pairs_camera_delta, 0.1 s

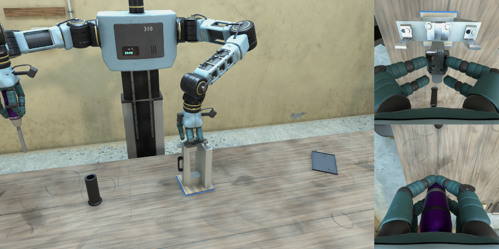R -500 -36 822, 2 89 46, 22 44 -87, 0, tips 20 -7 130, 19 5 131, -19 9 129, -19 -9 129. L 6 69 1014, -7 89 46, 32 46 -83, 25, tips 19 20 109, 19 -20 109, -19 -20 109, -19 20 109. Base. Camera 709, 0 -89 -46

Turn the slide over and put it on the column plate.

R: position x=+0 y=-1 z=+0 rotation rx=+0.1 ry=+0.0 rz=+0.0 thumb thumb_x=-1 thumb_y=+8 thumb_z=-4 index index_x=+0 index_y=-15 index_z=-8 middle middle_x=+0 middle_y=-11 middle_z=-5 ring ring_x=+0 ring_y=+12 ring_z=-5 | L: position x=+1 y=-11 z=-6 grip=-1 thumb thumb_x=+0 thumb_y=+0 thumb_z=+0 index index_x=+0 index_y=+0 index_z=+0 middle middle_x=+0 middle_y=+0 middle_z=+0 ring ring_x=+0 ring_y=+1 ring_z=+0 | base forward=+0 left=+0 turn_left=+0.0
